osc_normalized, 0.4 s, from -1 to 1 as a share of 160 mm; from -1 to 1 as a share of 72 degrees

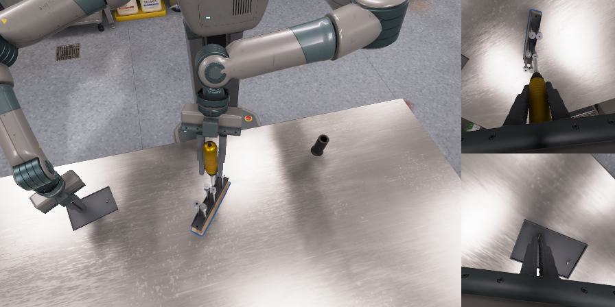R 505 -597 15, 0 1 -100, -49 87 1, 5. L 611 -168 299, 39 -14 -91, 34 94 0, 33. Camera 922 -217 922, -48 15 -87, 25 97 3

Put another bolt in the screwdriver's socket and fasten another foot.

[-0.021, -0.009, 0.002, 0.000, 0.000, 0.000, 0.88, 0.000, 0.000, 0.000, 0.000, 0.000, 0.000, 0.99]
